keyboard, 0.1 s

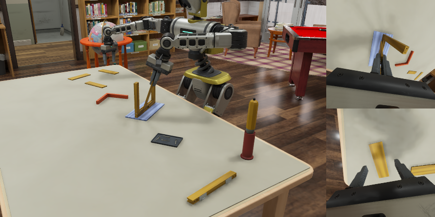R -377 530 2111, 0 100 0, -54 0 -84, 76. L -44 434 1335, -31 94 15, -87 -34 36, 5. Base. Camera 613, 0 39 92, 100 0 0

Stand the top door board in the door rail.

L> a3 f1 w1 x5
